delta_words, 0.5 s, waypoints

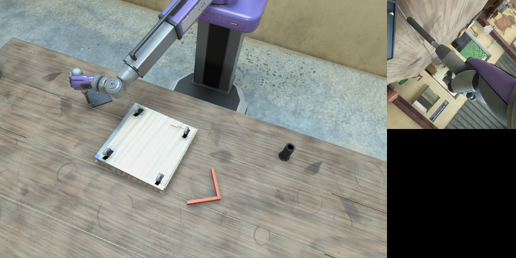R -450 933 856, -52 3 86, -84 16 -52, 0, tips 35 64 102, 19 32 74, 6 29 74, -8 26 69, -20 27 71. Base. Camera 1107, 5 85 53, 100 -5 0

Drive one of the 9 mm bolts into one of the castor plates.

R right 13 down 5 away 4 tipnear 1 cw 1 open 1t499501499i500500499m500500501r499503485l502499477
